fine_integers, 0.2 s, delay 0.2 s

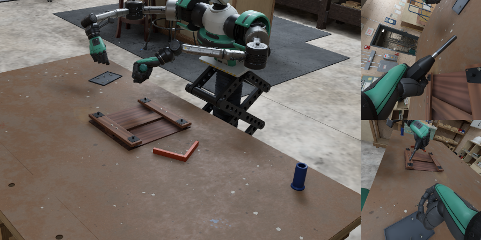R 591 -229 857, -30 15 -94, 50 86 -3, 0, tips 18 40 106, 19 53 108, 7 45 65, -10 42 58, -22 41 52. L 679 119 899, 54 19 -82, -57 80 -19, 0, tips 36 -65 102, 20 -36 72, 6 -34 72, -9 -29 70, -21 -28 68. Base. Camera 1787 1589 1714, -60 -65 -47, -75 66 5
59076,-22850,85728,-7388,-27050,-905,0,1764,4045,10600,1933,5314,10773,657,4462,6476,-1044,4180,5760,-2158,4144,5234,67867,11936,89894,-8355,23927,43,0,3649,-6504,10221,1967,-3562,7249,551,-3398,7217,-884,-2925,6964,-2089,-2752,6835,0,0,0

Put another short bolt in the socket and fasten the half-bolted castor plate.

58787,-20309,89616,-9566,-25633,-1290,44,1762,4294,10415,1996,4931,10546,655,4471,6478,-1065,4202,5735,-2118,4140,5228,67753,11772,89503,-8953,24297,-704,0,3442,-7425,9686,2155,-4370,5166,554,-4299,5119,-1059,-3936,4669,-2203,-4052,4536,-2,-21,1
